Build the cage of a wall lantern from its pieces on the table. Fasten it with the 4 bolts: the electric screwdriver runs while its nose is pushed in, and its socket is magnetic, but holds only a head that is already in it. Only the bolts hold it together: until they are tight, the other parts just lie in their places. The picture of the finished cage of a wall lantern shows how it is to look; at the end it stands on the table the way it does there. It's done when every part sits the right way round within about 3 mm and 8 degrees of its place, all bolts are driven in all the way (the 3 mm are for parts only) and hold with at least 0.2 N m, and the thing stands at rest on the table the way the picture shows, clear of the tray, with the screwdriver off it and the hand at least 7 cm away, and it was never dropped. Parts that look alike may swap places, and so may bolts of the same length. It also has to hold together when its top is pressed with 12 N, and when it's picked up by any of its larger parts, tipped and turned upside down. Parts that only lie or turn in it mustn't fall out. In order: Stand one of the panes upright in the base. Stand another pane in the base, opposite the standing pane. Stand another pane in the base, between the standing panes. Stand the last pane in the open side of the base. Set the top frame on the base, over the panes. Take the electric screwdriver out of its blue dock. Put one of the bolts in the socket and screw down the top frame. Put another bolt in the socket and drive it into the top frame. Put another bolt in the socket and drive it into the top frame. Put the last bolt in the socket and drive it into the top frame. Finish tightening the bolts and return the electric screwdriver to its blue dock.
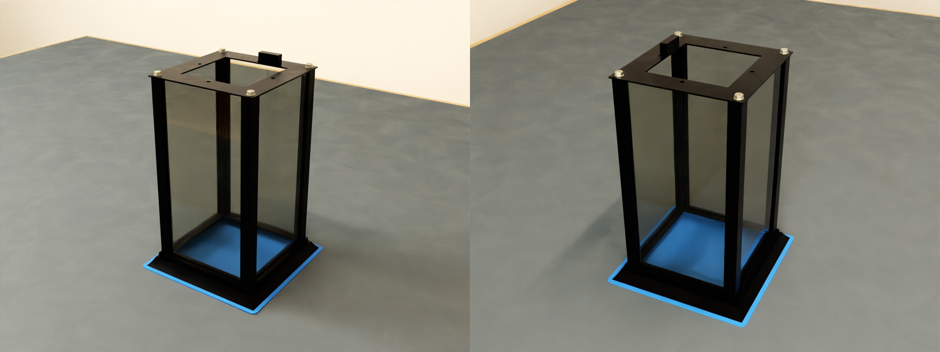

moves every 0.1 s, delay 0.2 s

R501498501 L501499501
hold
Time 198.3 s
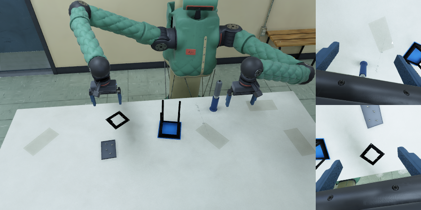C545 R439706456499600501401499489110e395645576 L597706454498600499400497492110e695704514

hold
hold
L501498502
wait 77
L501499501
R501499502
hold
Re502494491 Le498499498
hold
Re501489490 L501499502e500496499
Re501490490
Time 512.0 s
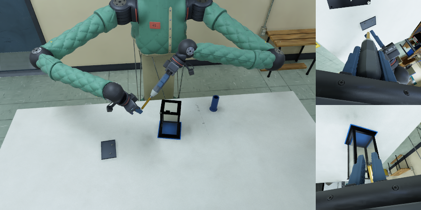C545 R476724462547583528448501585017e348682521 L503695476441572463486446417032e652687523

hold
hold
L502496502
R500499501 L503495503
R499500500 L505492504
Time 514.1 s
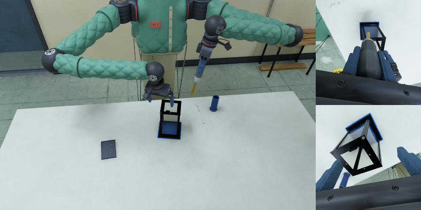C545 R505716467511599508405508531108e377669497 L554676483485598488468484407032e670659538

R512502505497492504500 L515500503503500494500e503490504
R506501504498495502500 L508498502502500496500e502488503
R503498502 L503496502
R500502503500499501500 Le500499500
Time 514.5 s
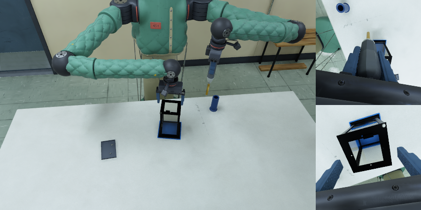C545 R515719470500600502401500512108e390668490 L566679484498600496467495406032e673656542

hold
hold
L499499501
hold
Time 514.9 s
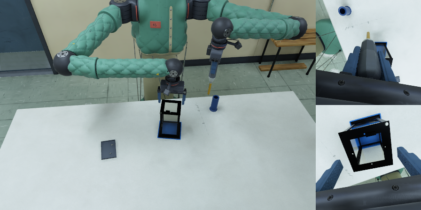C545 R516719471499600501400499509108e392667489 L567678485499600496467496406032e674652543

hold
R499498501
hold
hold
hold
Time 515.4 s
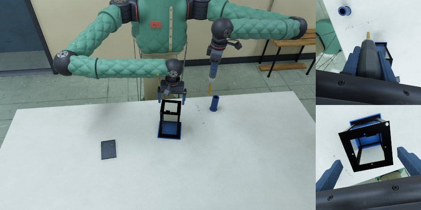C545 R516719471499600501400499509108e392667489 L567679484499600496467496406032e674653543

hold
hold
hold
hold
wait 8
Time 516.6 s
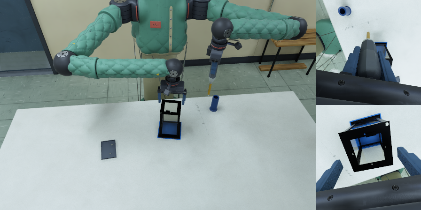C545 R516719471499600501400499509108e392667489 L567679484499600496467496406032e674653543

hold
hold
hold
hold
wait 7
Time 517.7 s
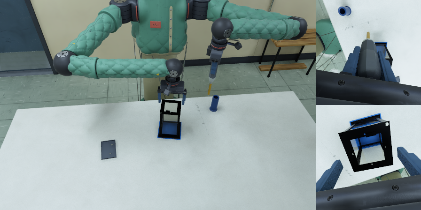C545 R516719471499600501400499509108e392667489 L567679484499600496467496406032e674653543

hold
hold
hold
hold
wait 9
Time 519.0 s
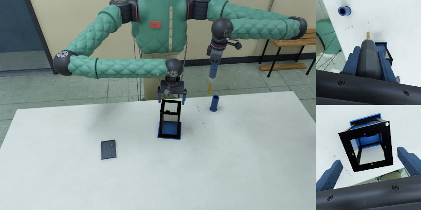C545 R516719471499600501400499509108e392667489 L567679484499600496467496406032e674653543

hold
hold
hold
hold
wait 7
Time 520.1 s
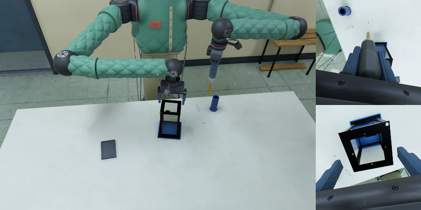C545 R516719471499600501400499509108e392667489 L567679484499600496467496406032e674653543

hold
R499500501
R499502501
R499504500
R499505500
R499504501499500499500
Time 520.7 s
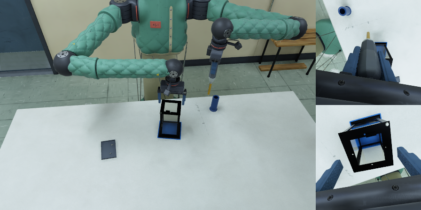C545 R516720471499600501400499509108e392667489 L567679484499600496467496406032e674653543

R498504502
R498504501
R499504501
R499505501
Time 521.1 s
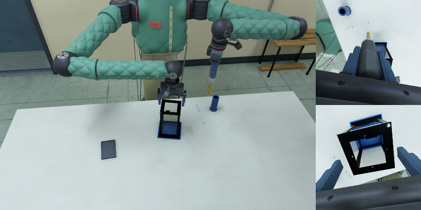C545 R516722471500600500400500509108e391669490 L567679484499600496467496406032e674653543

R499505501500501500500
R499504500
R499504501
R499504501
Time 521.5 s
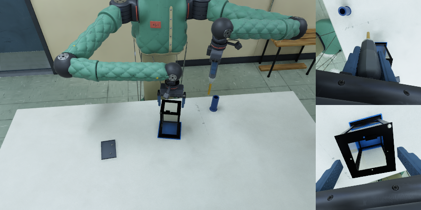C545 R516725470499600500400499510108e391670490 L567679484499600496467496406032e674653543

R499504501
R499504501
R499504501
R499502501
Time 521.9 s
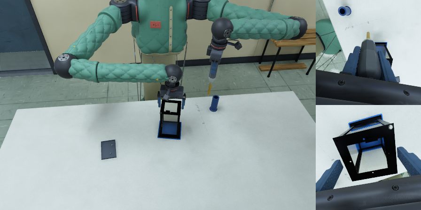C545 R516727470499600500401499510108e391671490 L567679484499600496467496406032e674653543

R499501501
hold
hold
hold
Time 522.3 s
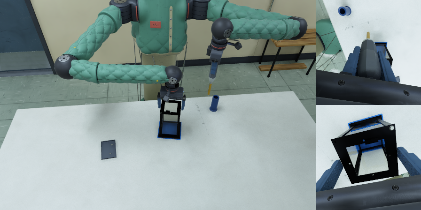C545 R516729470499600500401499510108e391672490 L567679484499600496467496406032e674653543

hold
hold
hold
hold
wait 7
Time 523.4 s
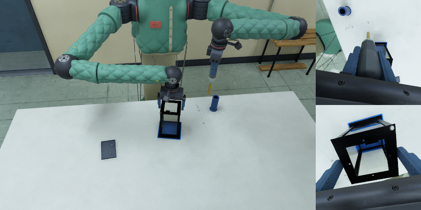C545 R516729470499600500401499510108e391672490 L567679484499600496467496406032e674653543

hold
hold
hold
hold
hold
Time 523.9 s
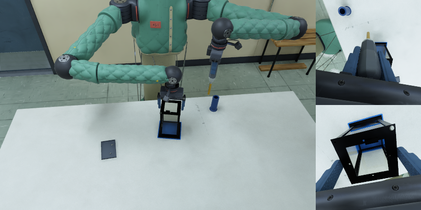C545 R516729470499600500401499510108e391672490 L567679484499600496467496406032e674653543

hold
hold
hold
hold
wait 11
